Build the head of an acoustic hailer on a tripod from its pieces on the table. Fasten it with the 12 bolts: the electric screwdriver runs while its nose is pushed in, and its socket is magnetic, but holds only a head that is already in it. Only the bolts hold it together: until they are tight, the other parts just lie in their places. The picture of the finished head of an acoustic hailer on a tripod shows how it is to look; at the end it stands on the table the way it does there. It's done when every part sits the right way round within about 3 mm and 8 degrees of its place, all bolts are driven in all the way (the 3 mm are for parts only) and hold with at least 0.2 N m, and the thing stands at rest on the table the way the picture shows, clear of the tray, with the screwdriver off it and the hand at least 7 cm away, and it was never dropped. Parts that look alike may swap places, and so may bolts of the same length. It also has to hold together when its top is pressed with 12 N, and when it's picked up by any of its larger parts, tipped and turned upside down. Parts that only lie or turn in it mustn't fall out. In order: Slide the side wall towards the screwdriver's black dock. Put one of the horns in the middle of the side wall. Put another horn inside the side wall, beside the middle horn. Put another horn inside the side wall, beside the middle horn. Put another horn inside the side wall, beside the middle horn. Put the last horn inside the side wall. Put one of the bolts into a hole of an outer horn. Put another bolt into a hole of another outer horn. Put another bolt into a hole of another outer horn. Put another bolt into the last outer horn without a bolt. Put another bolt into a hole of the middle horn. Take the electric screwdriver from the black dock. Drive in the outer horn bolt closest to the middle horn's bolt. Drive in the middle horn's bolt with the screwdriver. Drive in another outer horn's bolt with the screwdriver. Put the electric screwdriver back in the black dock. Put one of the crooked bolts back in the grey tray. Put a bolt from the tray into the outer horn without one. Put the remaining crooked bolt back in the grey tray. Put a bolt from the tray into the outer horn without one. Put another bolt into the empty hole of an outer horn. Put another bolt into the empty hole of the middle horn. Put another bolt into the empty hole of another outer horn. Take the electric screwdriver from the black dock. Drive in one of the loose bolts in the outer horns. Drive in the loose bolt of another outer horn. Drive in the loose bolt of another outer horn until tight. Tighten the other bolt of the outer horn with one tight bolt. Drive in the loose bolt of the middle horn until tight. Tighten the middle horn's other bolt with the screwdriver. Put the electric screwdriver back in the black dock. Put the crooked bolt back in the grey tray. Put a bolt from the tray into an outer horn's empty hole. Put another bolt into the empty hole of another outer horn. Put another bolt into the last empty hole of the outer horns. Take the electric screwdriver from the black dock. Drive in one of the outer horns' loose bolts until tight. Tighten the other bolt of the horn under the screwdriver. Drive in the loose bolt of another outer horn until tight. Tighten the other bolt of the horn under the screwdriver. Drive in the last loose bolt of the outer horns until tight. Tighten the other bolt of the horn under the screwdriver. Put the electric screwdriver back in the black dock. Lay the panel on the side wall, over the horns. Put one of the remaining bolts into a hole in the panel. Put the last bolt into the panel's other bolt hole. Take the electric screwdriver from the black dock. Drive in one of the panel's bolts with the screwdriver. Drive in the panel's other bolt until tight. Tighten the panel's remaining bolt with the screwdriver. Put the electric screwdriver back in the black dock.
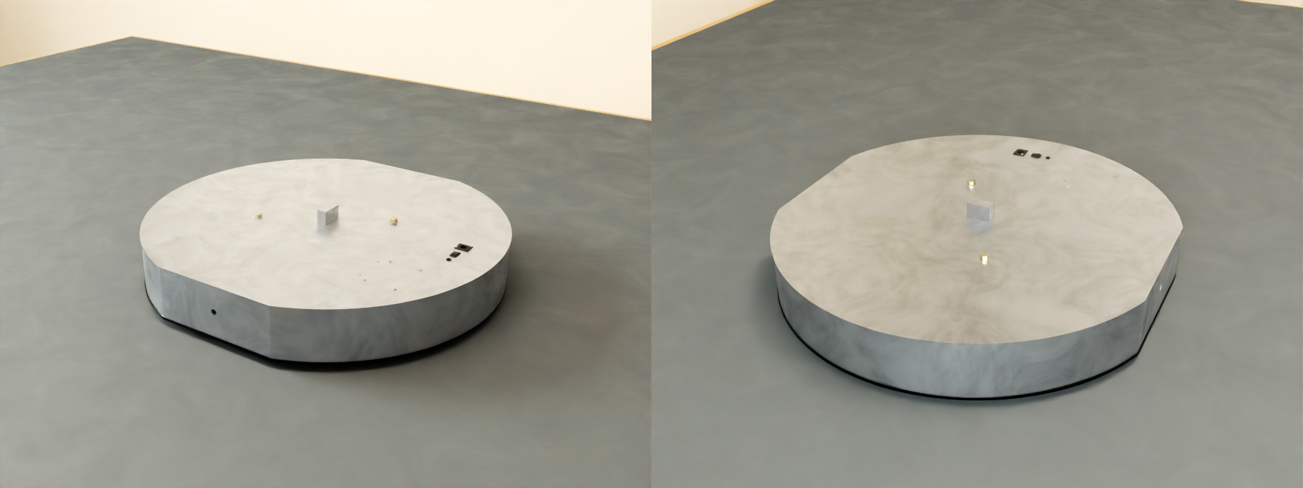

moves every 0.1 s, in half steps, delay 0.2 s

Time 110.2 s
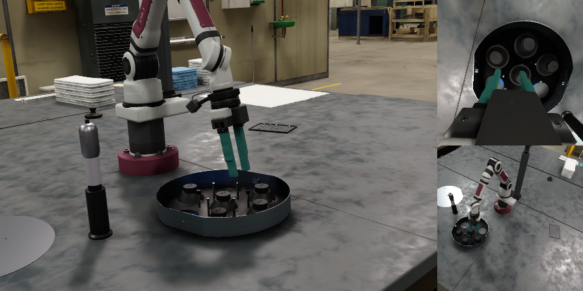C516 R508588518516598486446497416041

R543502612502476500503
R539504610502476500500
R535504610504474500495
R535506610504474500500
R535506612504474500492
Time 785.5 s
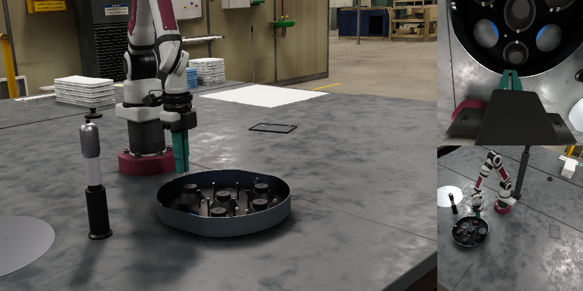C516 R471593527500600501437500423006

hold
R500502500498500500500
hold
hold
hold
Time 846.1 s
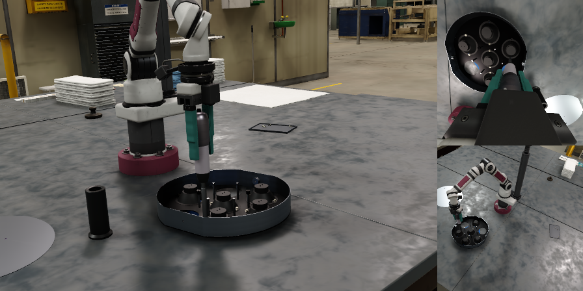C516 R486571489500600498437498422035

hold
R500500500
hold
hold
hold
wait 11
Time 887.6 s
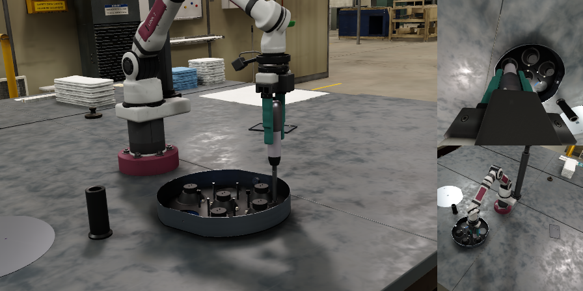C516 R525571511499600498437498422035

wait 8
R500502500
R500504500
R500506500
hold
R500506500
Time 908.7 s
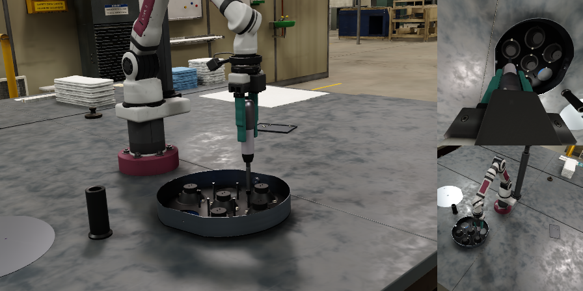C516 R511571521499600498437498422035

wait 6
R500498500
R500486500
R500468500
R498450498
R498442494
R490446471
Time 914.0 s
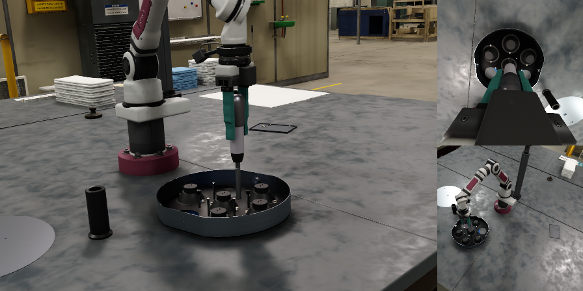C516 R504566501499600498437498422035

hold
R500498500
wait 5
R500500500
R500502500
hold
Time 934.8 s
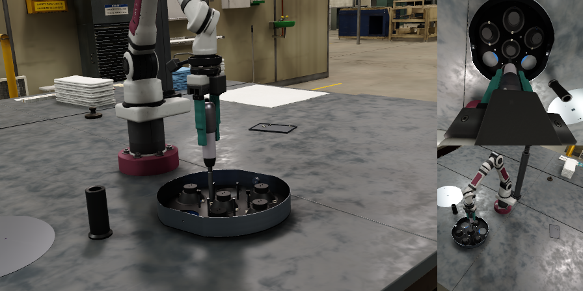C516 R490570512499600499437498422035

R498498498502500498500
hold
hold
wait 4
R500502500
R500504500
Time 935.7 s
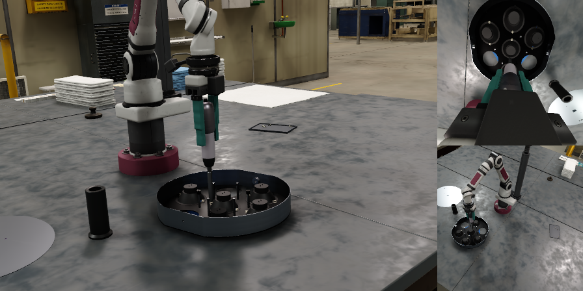C516 R489570511500600500437500422035

R500506500
R500506500
R500506500
hold
hold
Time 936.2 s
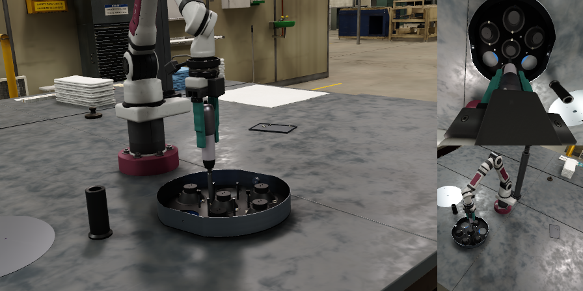C516 R489571511500600500437500422035

R500504500
R500504500
R500506500
hold
hold
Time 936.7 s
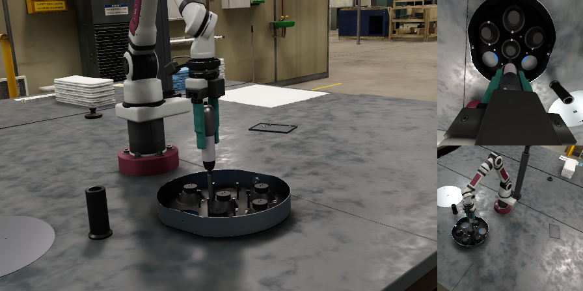C516 R489571511500600500437500422035

hold
R500504500
hold
R500506500
hold
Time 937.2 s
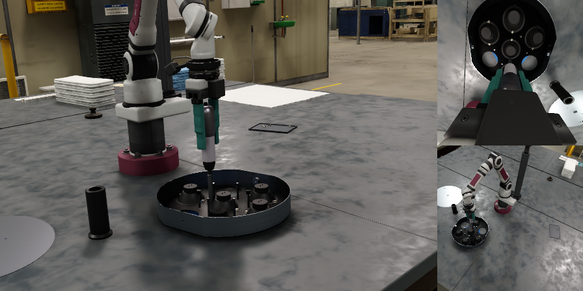C516 R489572511500600500437500422035

hold
hold
hold
hold
hold
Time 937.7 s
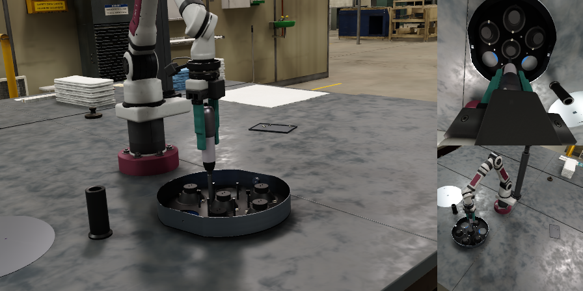C516 R489572511500600500438500422035

R500506500
hold
hold
hold
hold
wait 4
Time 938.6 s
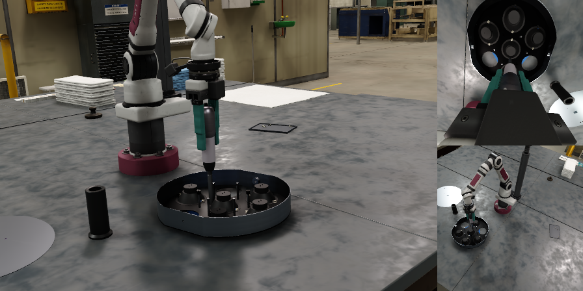C516 R489572511500600500437500422035

hold
hold
hold
hold
hold
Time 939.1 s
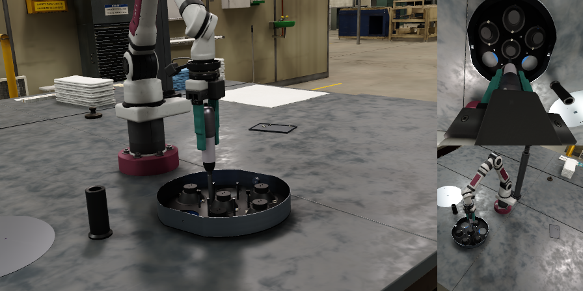C516 R489572511500600500437500422035

hold
hold
hold
hold
hold
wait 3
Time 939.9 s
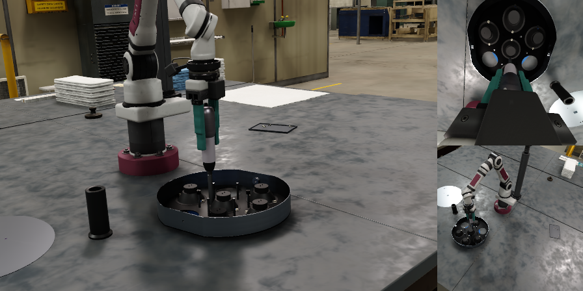C516 R489572511500600500437500422035

hold
hold
hold
hold
hold
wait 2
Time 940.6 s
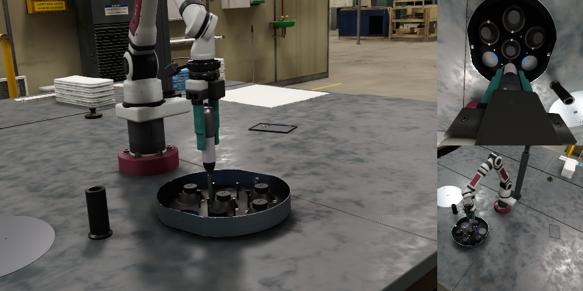C516 R489572511500600500437500422035

hold
hold
hold
hold
hold
hold
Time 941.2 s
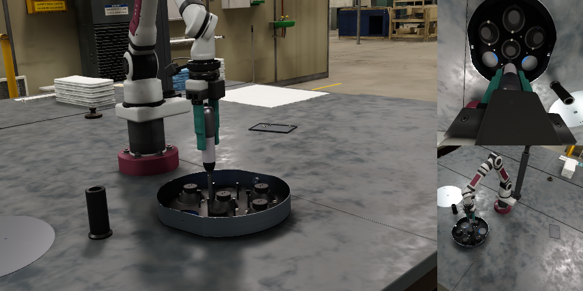C516 R489572511500600500437500422035

hold
hold
R500502500
R500496500
R500496500
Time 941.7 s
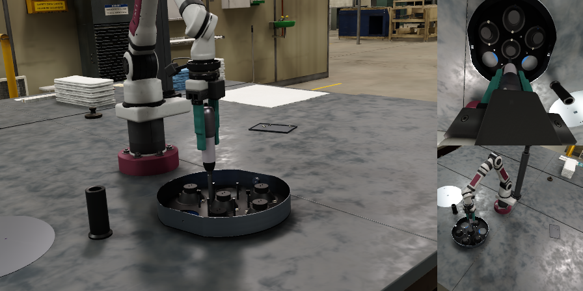C516 R489572511500600500437500422035

hold
hold
hold
hold
hold
hold
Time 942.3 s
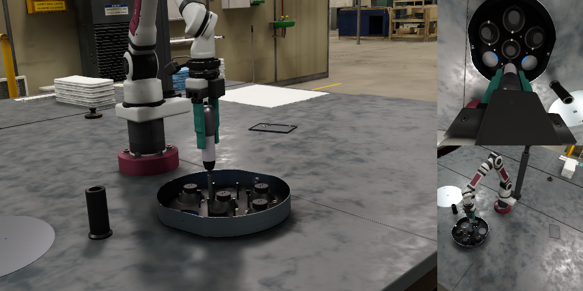C516 R489571511500600500437500422035

hold
hold
hold
hold
hold
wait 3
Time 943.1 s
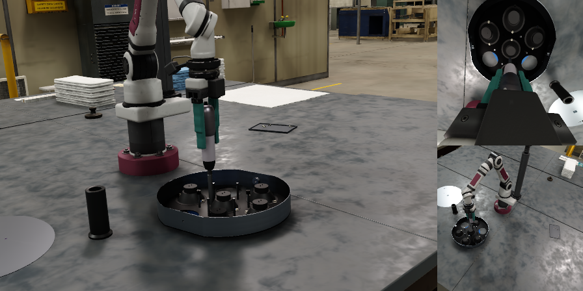C516 R489571511500600500437500422035

hold
hold
hold
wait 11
R500498500
R500484500
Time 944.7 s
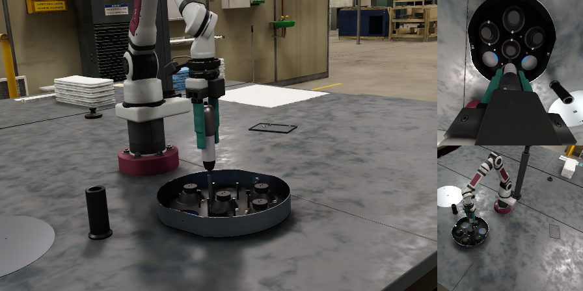C516 R489571511500600500437500422035

R500466500
R500448500
R494440504
R473450524
R448460541498500502500
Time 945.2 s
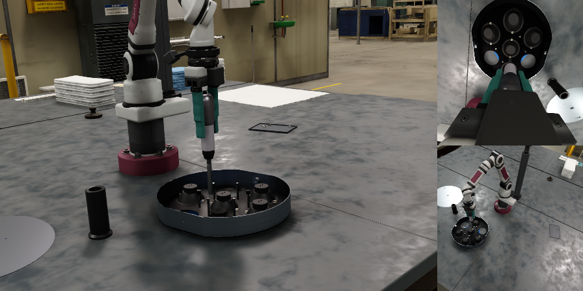C516 R489562512500600500437500422035

R437480550
R437498550
R448516541500500502500
R462526530
R479528517
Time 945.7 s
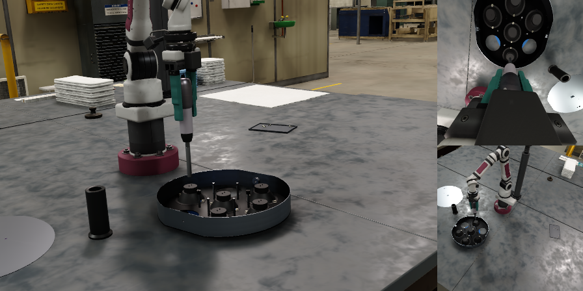C516 R475559523500600498437499422035

R492524506
R498514502
hold
hold
hold
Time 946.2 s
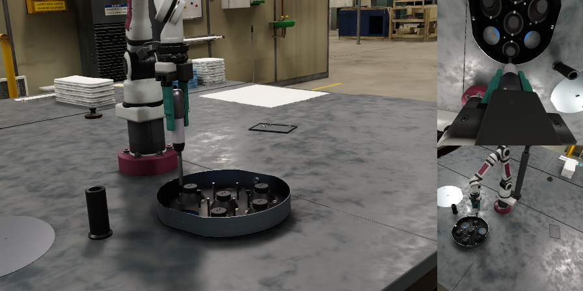C516 R472564525499600498437498422035

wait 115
R498506500
R494524504
R492534506
R494522504
hold
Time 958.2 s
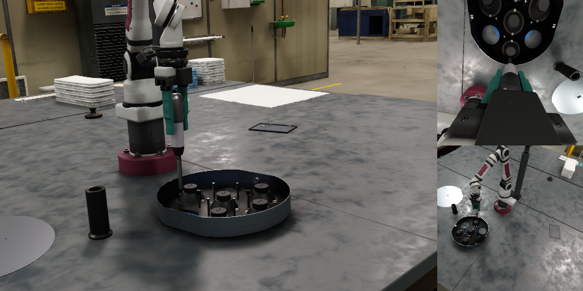C516 R471569526499600498438498422035

hold
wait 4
R500500502
R502500504498500502500
R504498504496500504500
hold
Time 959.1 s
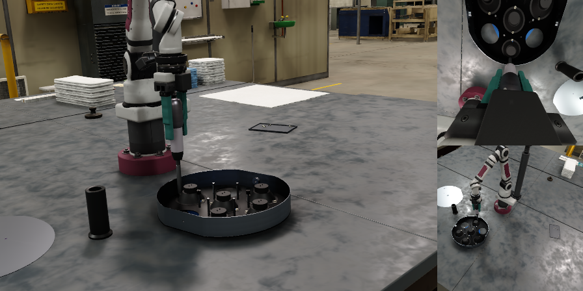C516 R471570526499600498437498422035

hold
R500498500
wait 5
R500500500
R500502500
hold
hold
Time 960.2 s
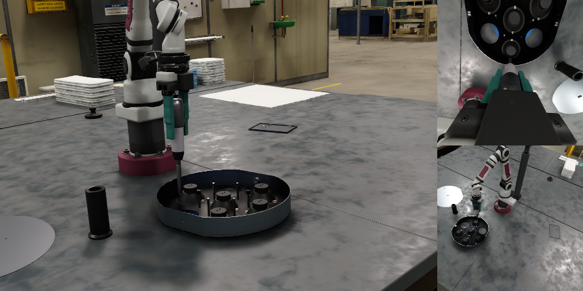C516 R472570527497600497437496422035

hold
hold
hold
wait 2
R500502500
R500506500
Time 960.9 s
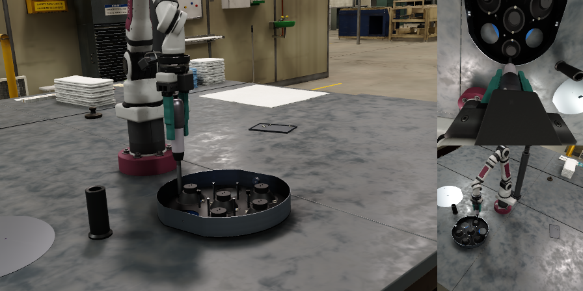C516 R472570527498600497437496422035

R500508500
hold
hold
R498504500
hold
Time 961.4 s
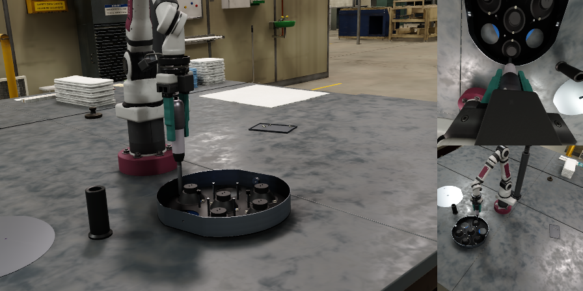C516 R472571527498600497437496422035

hold
R498502498
hold
R496502498
hold
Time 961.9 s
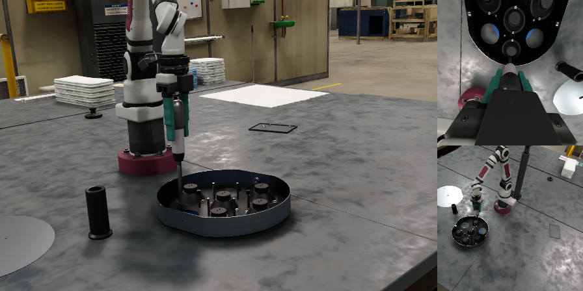C516 R472570527498600497437497422035

hold
hold
hold
hold
hold
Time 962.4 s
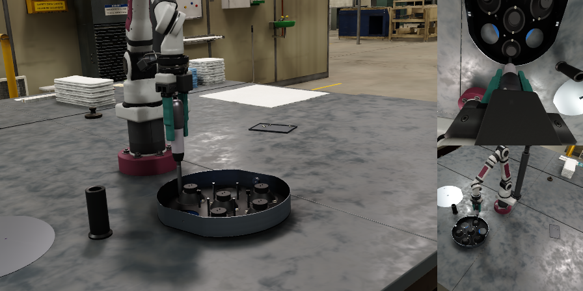C516 R472570527499600497437497422035

R500490498
R502474498
R506466496500500498500
R508466494502500496500
R506478494
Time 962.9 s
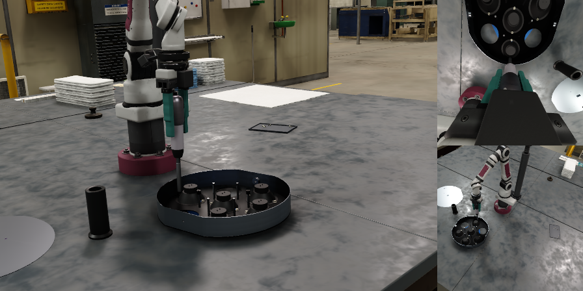C516 R472566526498600497437496422035

hold
hold
R500498500
hold
hold
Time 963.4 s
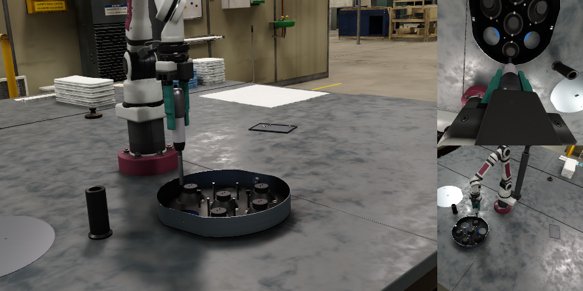C516 R473564525499600498437497422035

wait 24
R498494498
R494482494500506500500
R487468487500512500500
R472458470500524500500
R455456451500534500500
R442460435500544500500
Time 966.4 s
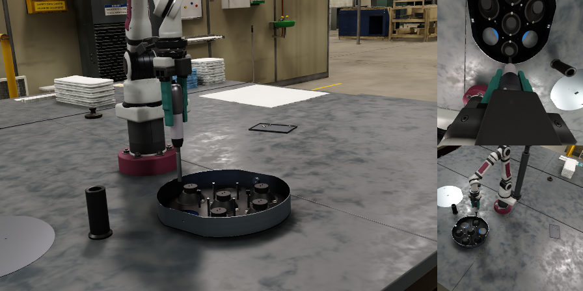C516 R471559523499600498433498426035

R436464428500550502500
R429468424500552502500
R427468424498554502500
R427470422498554502500
R429472422498554502500
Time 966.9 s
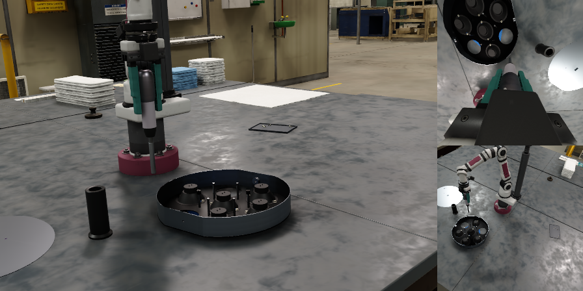C516 R456550506499600499409499459035

R429478422498552502500
R433488426498548502500
R444516439498538502500
R457546456498528502500
R477572477498516500500
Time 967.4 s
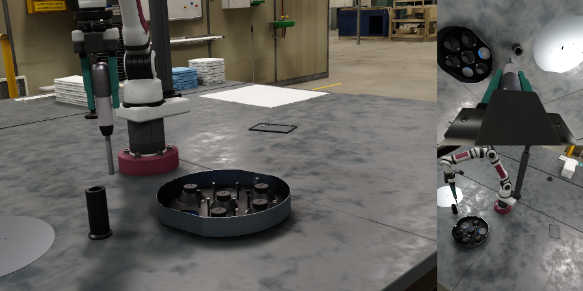C516 R439545487498600500400498503035

R492582492498506500500
R498580500
R500568502
R500552502
R502538500
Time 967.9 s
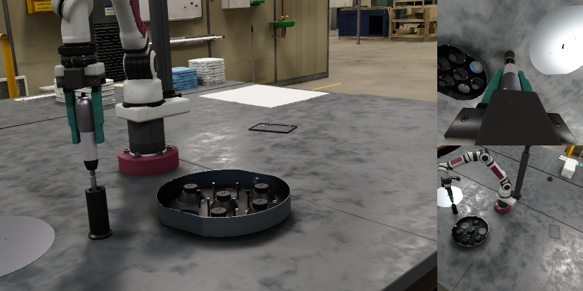C516 R435563483498600499401498513035

R502526500
R502518500
hold
hold
hold
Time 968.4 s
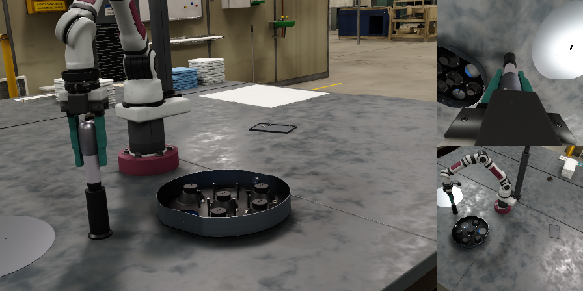C516 R435572483498600499401498512035

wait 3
R500500500
hold
R500502500
R500502500
R500502500
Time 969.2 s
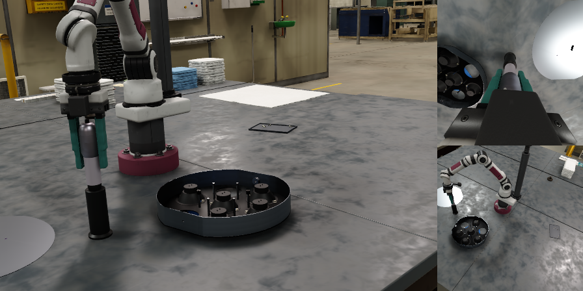C516 R435572483498600499401498512035

R498504500
R498502500
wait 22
R500504500500500502525
hold
hold
hold
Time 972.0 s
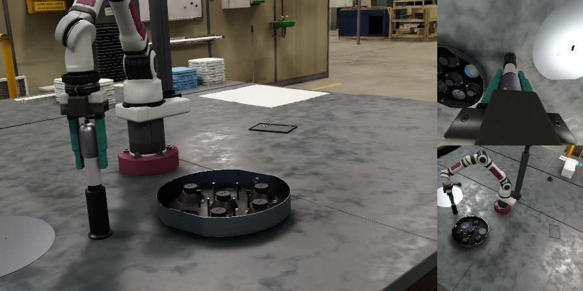C516 R435572483498600499401498512035

hold
hold
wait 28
R500498506
R501498524
R502498542
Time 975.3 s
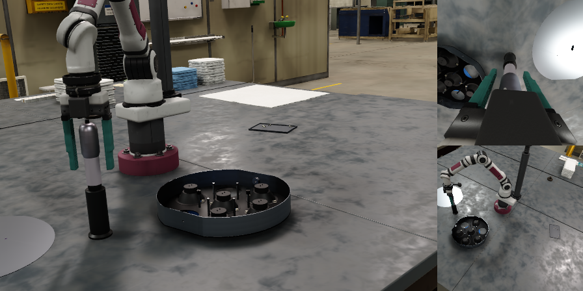C516 R435573483498600499401498512060

R503498556
R508500566502496500500
R516506573502484500500
R530512574502470500496
R551520575502456500500
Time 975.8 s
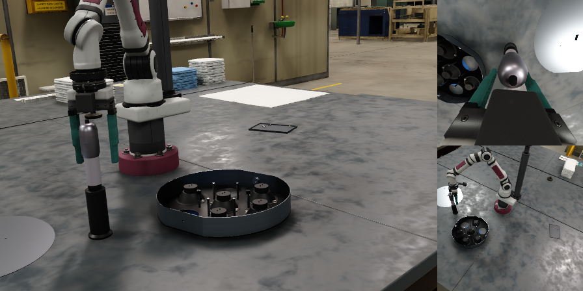C516 R436572496498600499401498510060

R570526572502446500472
R584530565504440500500
R588532559504436500471
R587536555504436500500
R581540551502440500500
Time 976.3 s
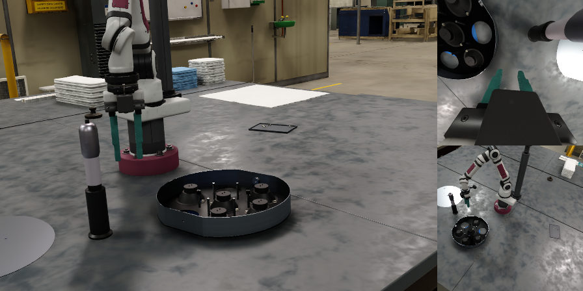C516 R452578514497600499405497468025

R573544544502446498500
R560546534502454498500
R541550524502464498500
R525548515502474498500
R512540505502486498500
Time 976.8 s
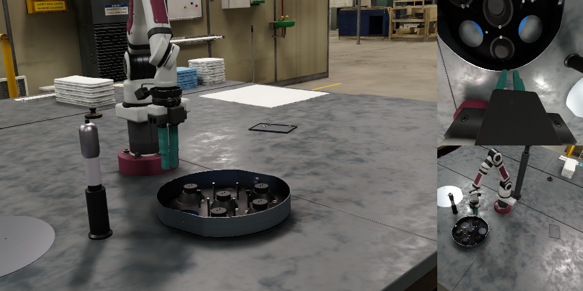C516 R469589525497600498431496428013

R504528502
R500514500500498498500
R500504500
hold
hold
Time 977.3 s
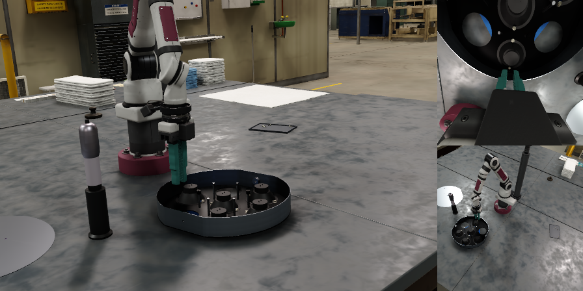C516 R471597526498600499438498422013

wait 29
R500502500
R498512502
R496522504500500500503
R496524506
R498522506
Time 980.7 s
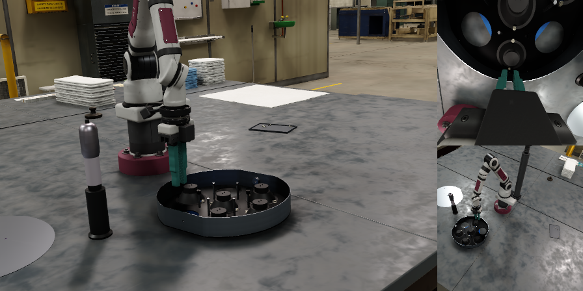C516 R471600526498600499438498422016

R500512502500500500496
hold
R500500500
hold
hold
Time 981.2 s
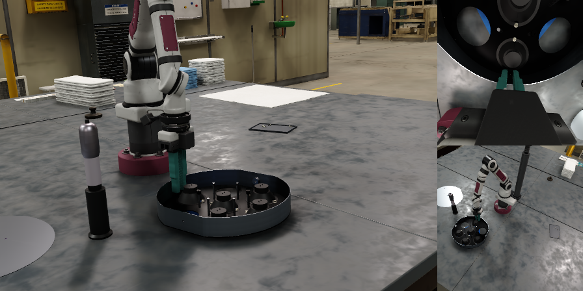C516 R470602527498600499438498422012

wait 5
R500502500
R500508500
R500514500
R498514502
hold
R500502500
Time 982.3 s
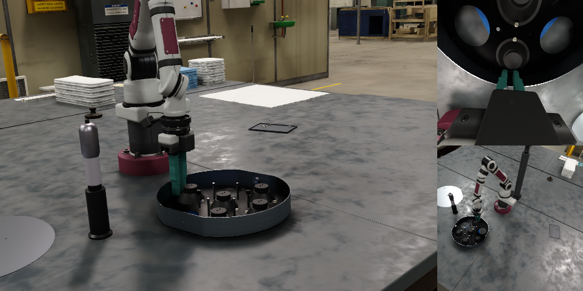C516 R470604527498600499438498422012

hold
hold
R500500500500500500496
hold
hold
